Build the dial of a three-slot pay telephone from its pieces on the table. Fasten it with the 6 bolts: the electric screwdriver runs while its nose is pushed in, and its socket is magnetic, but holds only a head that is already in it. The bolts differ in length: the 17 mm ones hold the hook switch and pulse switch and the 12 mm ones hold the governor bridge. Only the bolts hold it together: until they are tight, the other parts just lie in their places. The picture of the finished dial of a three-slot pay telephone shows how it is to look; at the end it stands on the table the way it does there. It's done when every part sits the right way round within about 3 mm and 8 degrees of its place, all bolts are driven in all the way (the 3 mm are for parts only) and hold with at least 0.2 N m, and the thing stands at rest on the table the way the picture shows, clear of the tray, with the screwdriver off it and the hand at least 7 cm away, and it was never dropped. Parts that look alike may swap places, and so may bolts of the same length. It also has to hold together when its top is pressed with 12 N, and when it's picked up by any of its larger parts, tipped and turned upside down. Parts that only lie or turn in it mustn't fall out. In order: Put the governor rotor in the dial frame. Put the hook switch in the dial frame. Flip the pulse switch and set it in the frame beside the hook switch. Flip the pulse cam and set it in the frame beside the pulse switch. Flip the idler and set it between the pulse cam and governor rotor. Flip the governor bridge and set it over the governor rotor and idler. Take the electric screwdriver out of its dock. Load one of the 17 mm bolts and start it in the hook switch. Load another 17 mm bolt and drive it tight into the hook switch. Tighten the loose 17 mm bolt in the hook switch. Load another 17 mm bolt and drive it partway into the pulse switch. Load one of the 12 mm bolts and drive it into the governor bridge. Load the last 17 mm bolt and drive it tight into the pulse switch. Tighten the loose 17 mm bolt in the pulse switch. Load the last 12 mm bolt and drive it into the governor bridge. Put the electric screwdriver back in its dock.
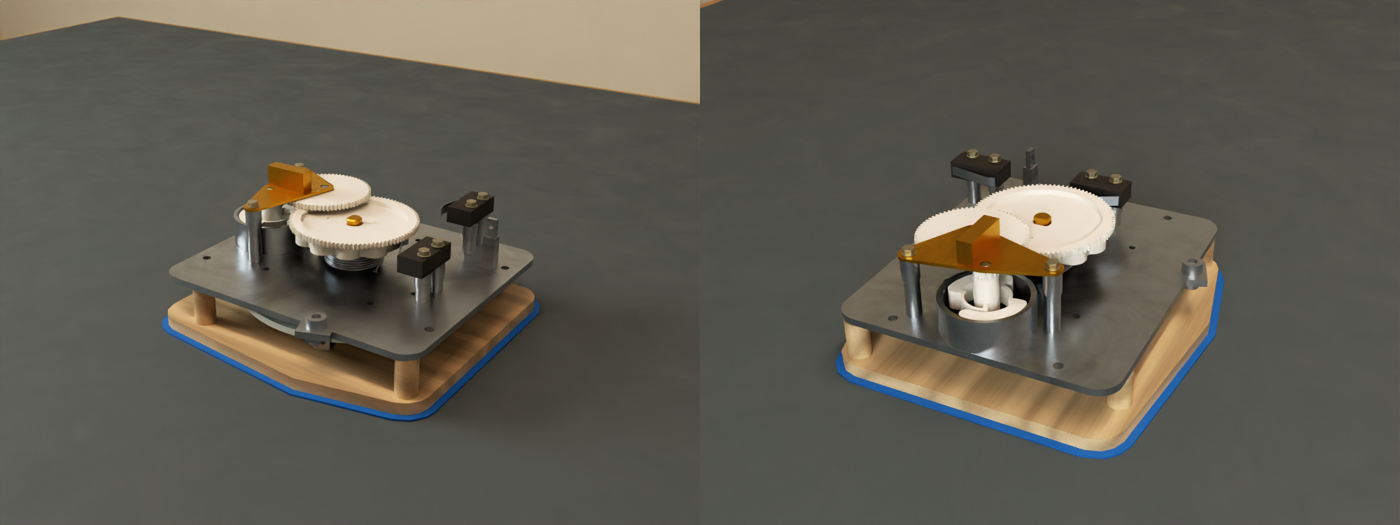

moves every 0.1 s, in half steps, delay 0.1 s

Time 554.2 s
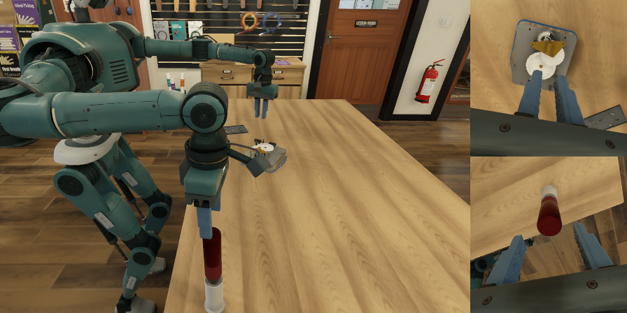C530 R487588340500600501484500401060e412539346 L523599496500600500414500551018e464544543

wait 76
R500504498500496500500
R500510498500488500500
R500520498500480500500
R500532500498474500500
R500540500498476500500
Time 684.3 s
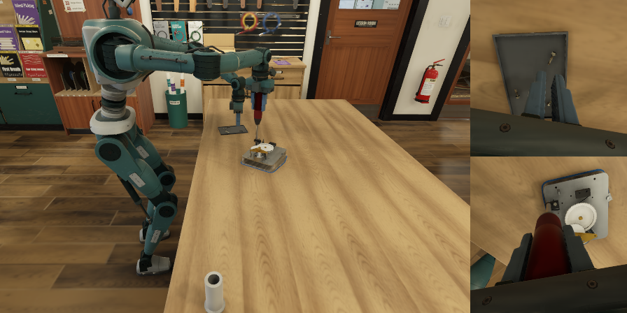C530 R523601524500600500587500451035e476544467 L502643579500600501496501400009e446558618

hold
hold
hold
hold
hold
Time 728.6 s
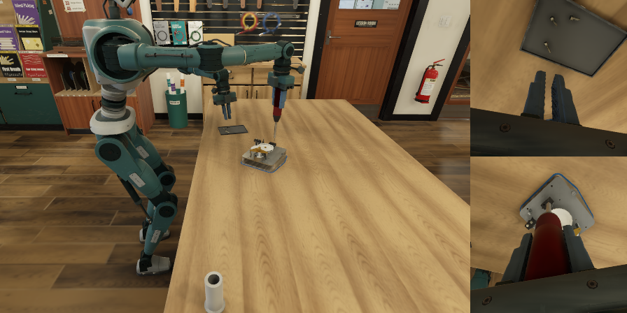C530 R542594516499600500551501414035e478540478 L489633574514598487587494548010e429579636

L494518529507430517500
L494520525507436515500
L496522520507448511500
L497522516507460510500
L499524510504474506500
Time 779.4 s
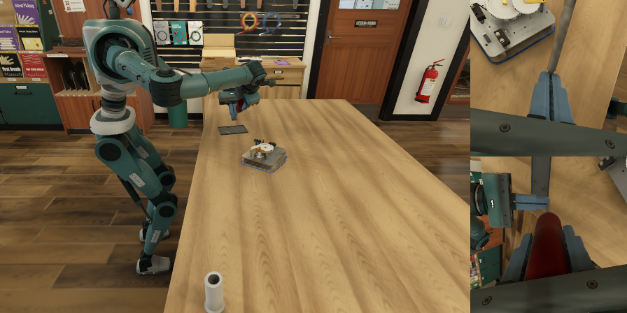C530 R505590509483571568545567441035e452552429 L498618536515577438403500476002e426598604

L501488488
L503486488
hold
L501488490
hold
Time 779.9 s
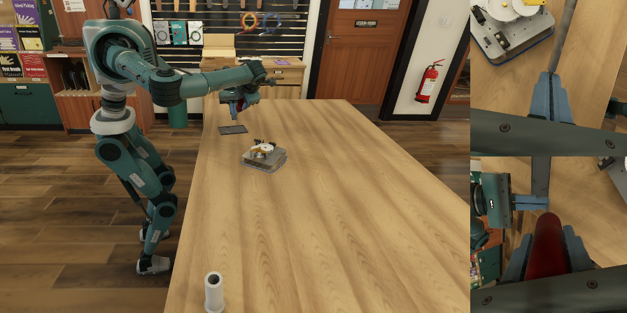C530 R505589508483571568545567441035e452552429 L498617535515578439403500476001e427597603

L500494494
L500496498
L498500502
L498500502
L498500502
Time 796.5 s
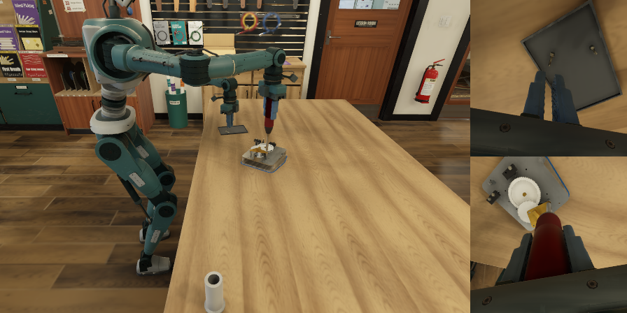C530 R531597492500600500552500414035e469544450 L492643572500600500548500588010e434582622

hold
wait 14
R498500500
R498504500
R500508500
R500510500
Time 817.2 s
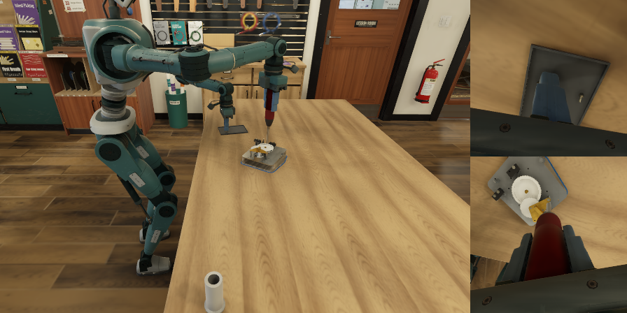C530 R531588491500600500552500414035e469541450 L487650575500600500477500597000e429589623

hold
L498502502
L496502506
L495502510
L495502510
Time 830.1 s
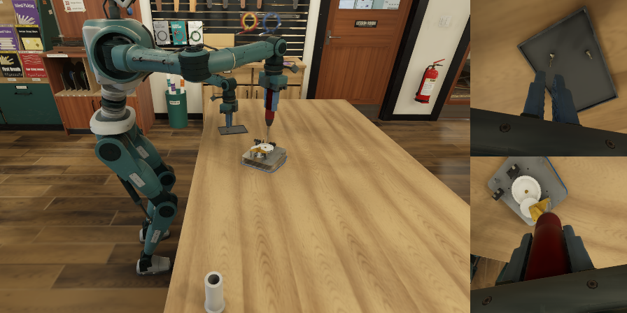C530 R531588491500600500552500414035e469541450 L491643574500600500548500588010e434582624

L492526505500496500500
L492528507500496500500
L494526504500496500500
L496522502
L498518500
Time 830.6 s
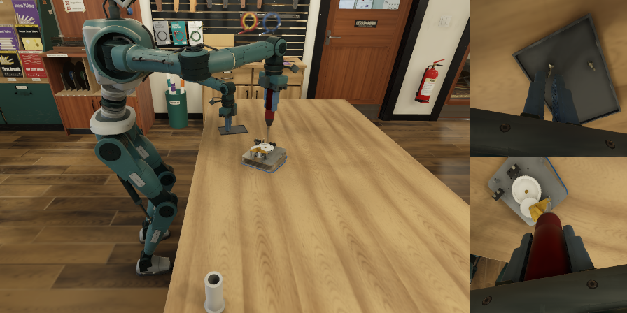C530 R531588491500600500552500414035e469541450 L489649575500600500545500589010e432585624

L500512498
L500506500
hold
L500500502500498500490
hold
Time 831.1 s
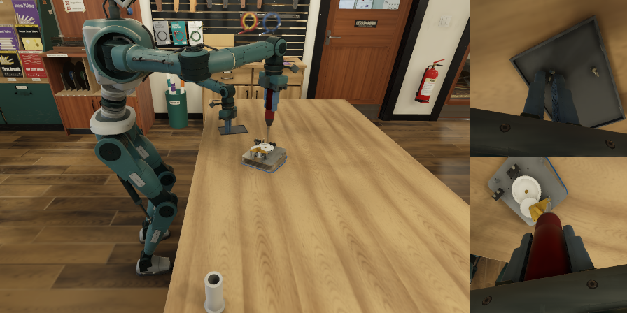C530 R531588491500600500552500414035e469541450 L489652575500600500545500589010e432586623

L500500500500500500500
hold
hold
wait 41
R498496502
R496492504504500502500 L498496500
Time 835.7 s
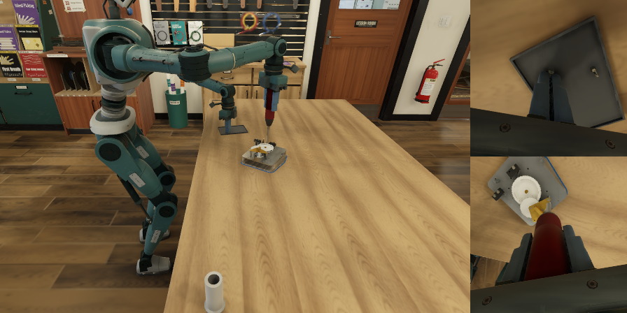C530 R531588491500600500552500414035e469541450 L489652575500600500545500589002e432586623

R491486511508500501500 L498490500
R478478522516502503500 L500480500500498500500
R465474535525500506500 L502470500498494500500
R453472546533500509500 L502464496496486500500
R446476556541500511500e479508468 L501462492492474501500
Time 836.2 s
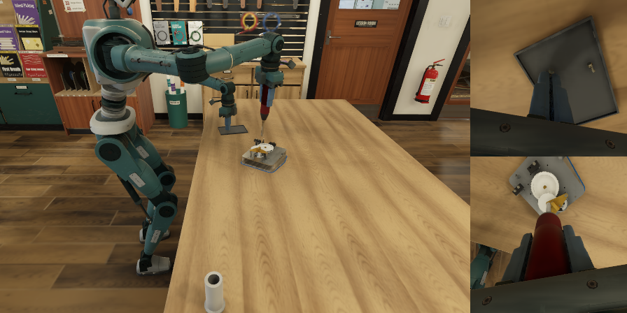C530 R526584497497599514551513415035e468541447 L489647575500600499542501591002e432585624

R437486565547500512500 L503466484488460499500e499496510
R431498570551500512500e469530458 L505470482484448499500
R429518570551500514500 L504476478480440504500
R437524565549500512500 L506472475476434504500
R446532552541500511500 L504480474476432506500
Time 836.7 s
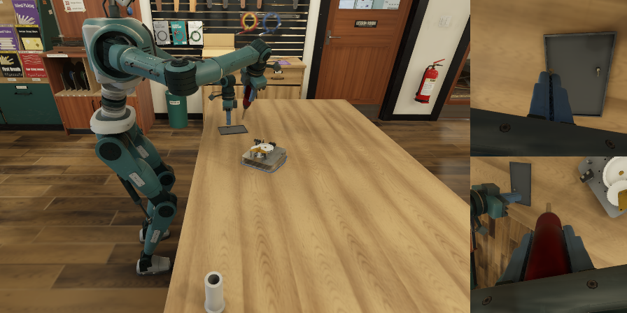C530 R510584514487584553547552429035e461547438 L490639570502599486501514599002e431584626

R461526539533500507500 L506478477477432508500
R472520526522500504500 L506478475477432512500
R481514516514500503500 L506476475475434514500
R491506509 L506476475475436516500
L506478477475440518500
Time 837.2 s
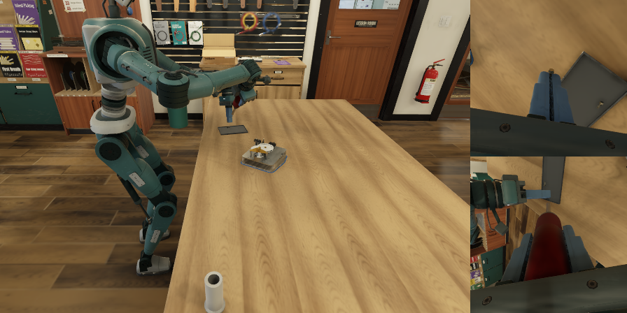C530 R501590522483569570544569443035e455555433 L492633564507594468443530576002e427589625

L506478475475440520500
L506476475474438522500
L504476474474438526500e491522491
Re500496498 L506478475472440528500
L506478475472442530500
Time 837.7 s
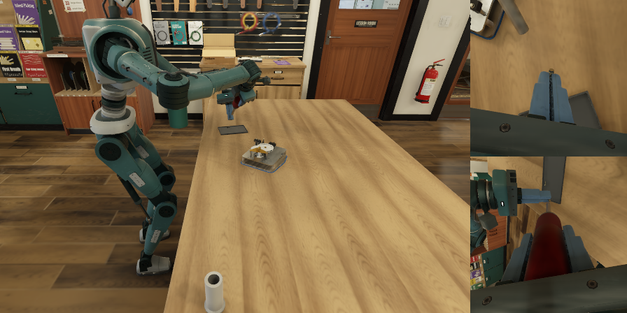C530 R501591522483569570544569443035e455555433 L494627558511587452407527527002e424595622

R500496500502500500500 L506476477472444530500
L504480480476452528500
L505482486480462522500
L501488490485474515500
L502494494491482511500
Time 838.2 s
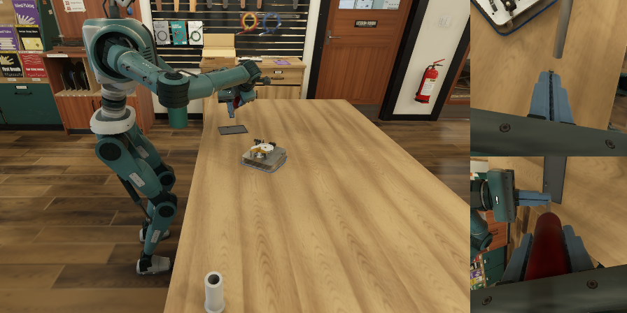C530 R501591522483569570544569443035e455555433 L495622553515578439402504482002e421598617

L500498496
R500498498
L500498500500500500500
hold
L500500500
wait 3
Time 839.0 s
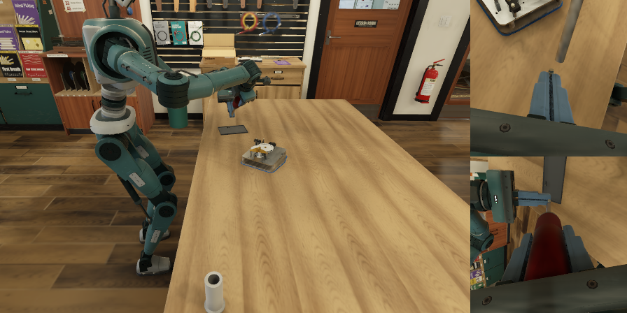C530 R501591522483569570544569443035e455555433 L495621552516577438403500476002e421599616

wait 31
L498498500
L498496496
L495492492
L495490488
L497488490
L499490492
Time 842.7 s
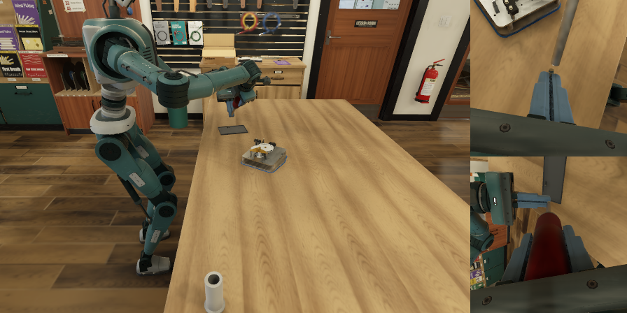C530 R501591522483569570544569443035e455555433 L495620551516577438403500476002e421599616

L500492494
L500492494
L501492492
L503490490
L503488490
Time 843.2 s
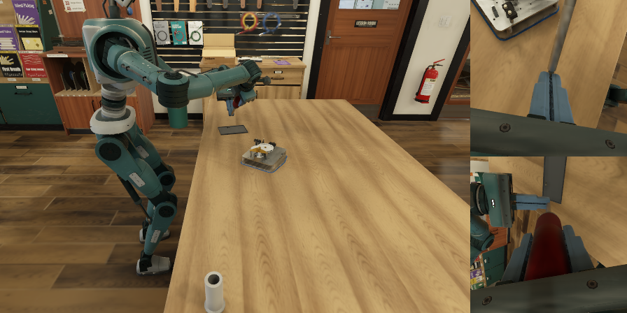C530 R501590522483569570544569443035e455554433 L495618550515577438403500476002e422599615

L501488490
L501488488
L501488488
hold
L500492494
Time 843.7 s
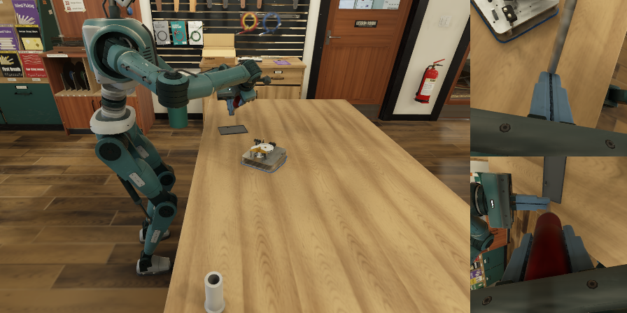C530 R502590521483569570544569443035e455554433 L495617548515578439403500476001e423598614

L500494496
L498498500
L498502502
hold
L500498500
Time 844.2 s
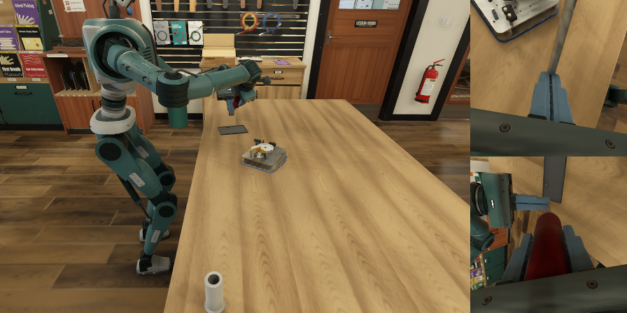C530 R501590522483569570544569443035e455554433 L495618549515577439403500476001e422599615

hold
hold
hold
hold
hold
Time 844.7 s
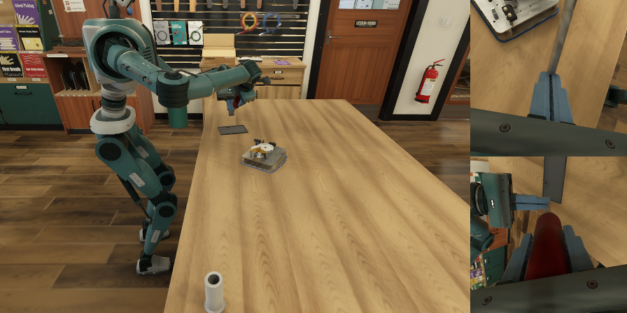C530 R501590522483569570544569443035e455554433 L495618549515577438403500476001e422599615

hold
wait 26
L500500498500500500515
L500500498500500500508
hold
hold
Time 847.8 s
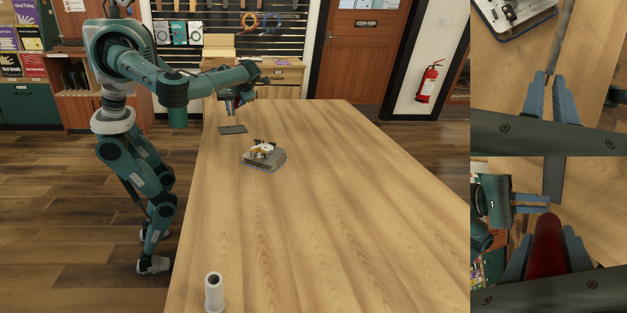C530 R501591522483569570544569443035e455554433 L495618549515577439403500476009e422599614

L500496502
L498494504
L499488508
R500498502 L497482514
R506494502494500498500 L496478522502504498500
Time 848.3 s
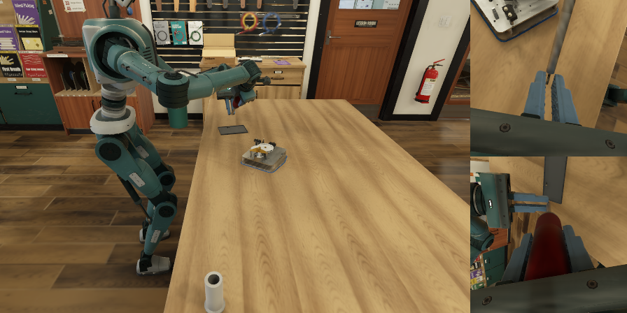C530 R501591522483569571544569443035e455555433 L494616550515577438403500476009e422598615

R516484499490500497500 L494482531506508496500
R532474496482500495500 L495492537511516491500
R548466494473500494500 L495504541517524487500
R566462493463500491500 L497518544525534484500
R582466492453500488500 L500530550530544480500
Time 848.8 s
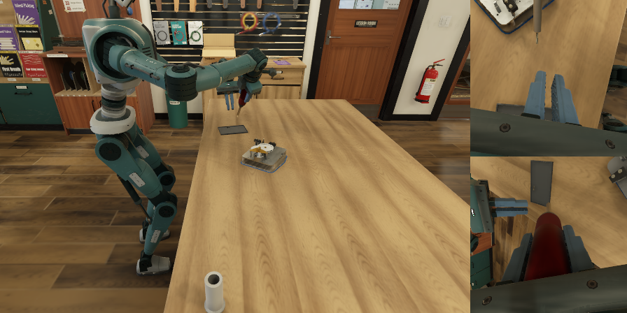C530 R509585521485580558547557433035e460551438 L493614558513582444401509490009e423596620

R590476491449500486500 L500540554534550479500
R590488491449500486500 L500542554535552481500
R583506487451500488500 L498540552533552483500
R575522486455500487500 L498540552533554487500
R561532489463500489500 L500540552533554489500
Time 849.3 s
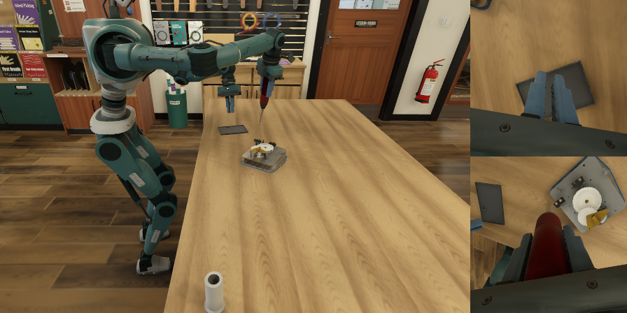C530 R531583519495598517551517416035e474540461 L493624572507594466410521539009e425590627

R544536493475500492500 L500538552531554492500
R526536496486500495500 L500538550530556494500
R512534497 L500540548530556498500
R504526498 L499542544526550500500
R502518498498500500500 L499538536520540500500
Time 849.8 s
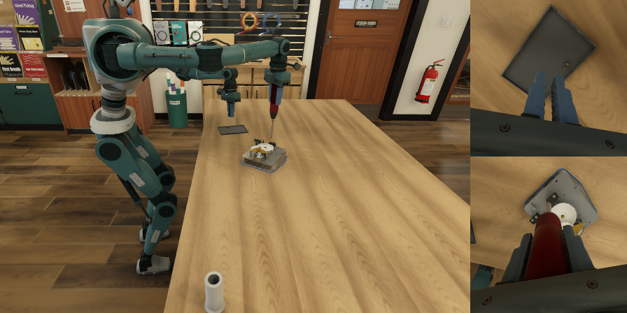C530 R539592517500600501552501414035e477540475 L493635585501600491442508581009e428586630

R500508500 L500532526514528501500
L499528516508518499500
L501522508504510500500
L500514502
L500506500
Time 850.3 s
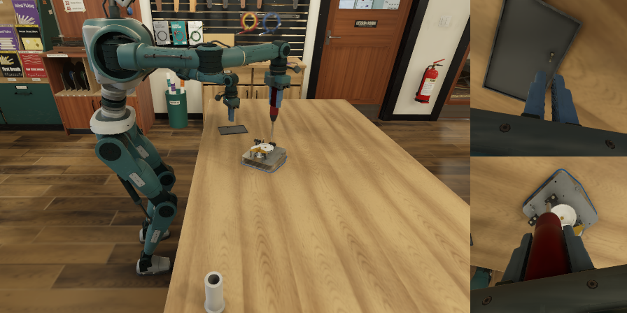C530 R539594517500600500552500414035e477541475 L493642590500600500459500591009e428585629

hold
hold
L500500500
hold
hold
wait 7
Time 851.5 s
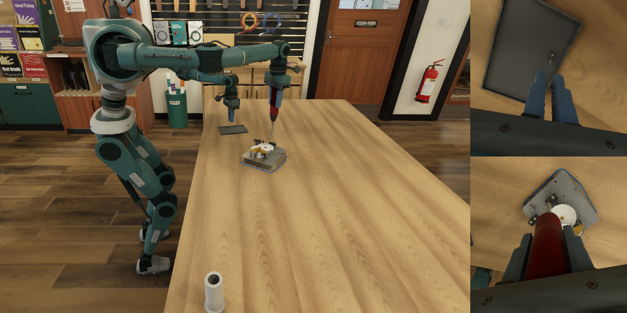C530 R539594517499600500551500414035e477541475 L493643590500600500458500591009e428585629

hold
hold
hold
hold
hold
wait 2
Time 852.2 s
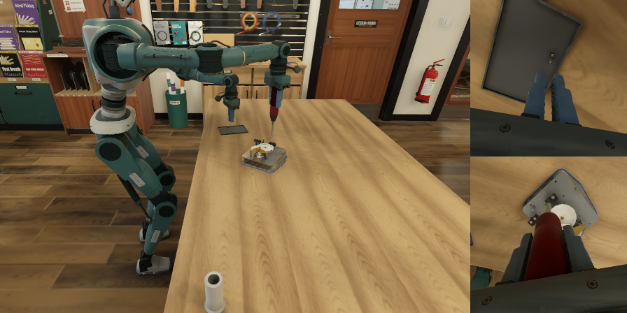C530 R539594517499600500552500414035e477541475 L493643590500600500458500591009e428585629

hold
hold
hold
hold
hold
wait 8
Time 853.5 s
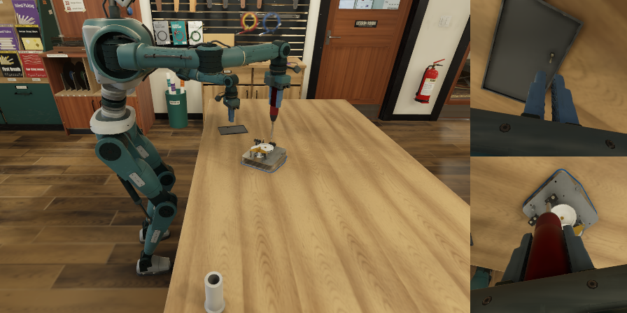C530 R539594517499600500552500414035e477541475 L493643590500600500458500591009e428585629

hold
hold
hold
hold
hold
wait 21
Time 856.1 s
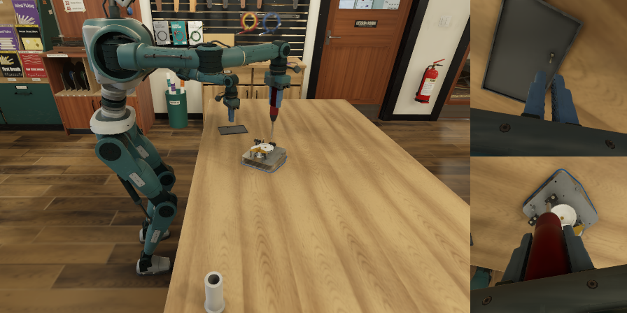C530 R539594517499600500552500414035e477541475 L493643590500600500458500591009e428585629

hold
hold
hold
hold
hold
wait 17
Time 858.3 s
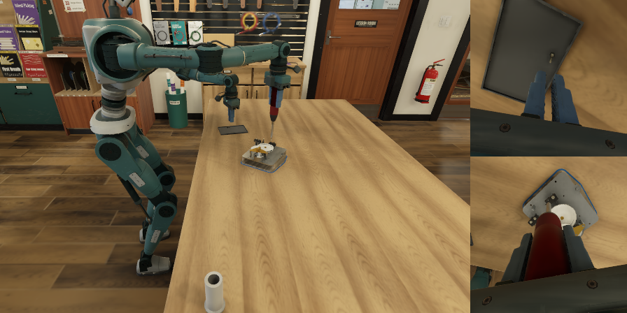C530 R539594517499600500552500414035e477541475 L493643590500600500458500591009e428585629

hold
hold
hold
hold
hold
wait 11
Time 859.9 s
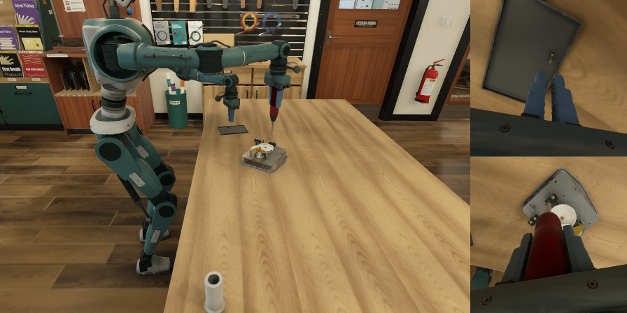C530 R539594517499600500552500414035e477541475 L493643590500600500458500591009e428585629

hold
hold
hold
hold
hold
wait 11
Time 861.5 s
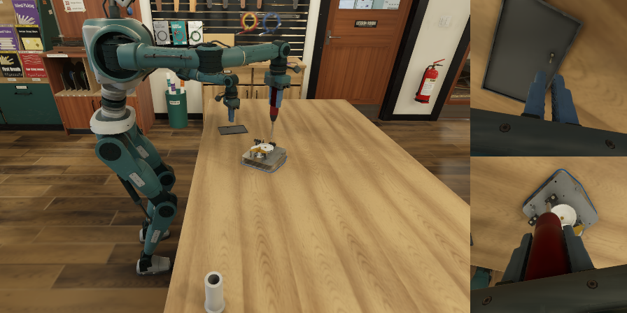C530 R539594517499600500552500414035e477541475 L493643590500600500458500591009e428585629

hold
hold
hold
hold
hold
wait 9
